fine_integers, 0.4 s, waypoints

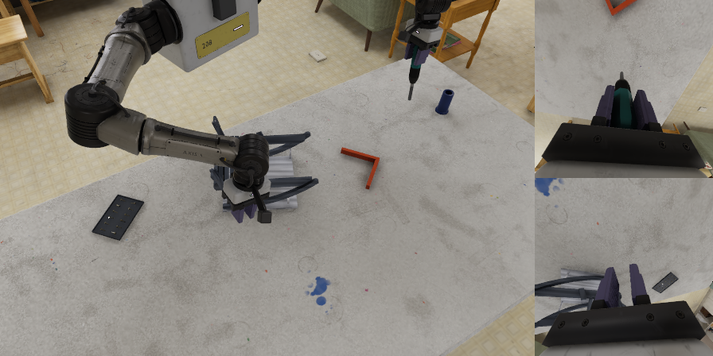R 541 -345 259, -3 -20 -98, -19 -96 21, 20. L 525 379 320, 3 -11 -99, -97 25 -6, 30. Base. Camera 996 -687 1064, -47 44 -77, 70 71 -2
54102,-34514,25893,29205,-2900,-175,2037,52456,37912,32036,18967,-24483,1665,3001,0,0,0

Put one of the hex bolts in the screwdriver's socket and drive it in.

54139,-34490,25885,29207,-2901,-166,2037,49691,28905,32995,16627,-26470,1982,21,13,1,-2
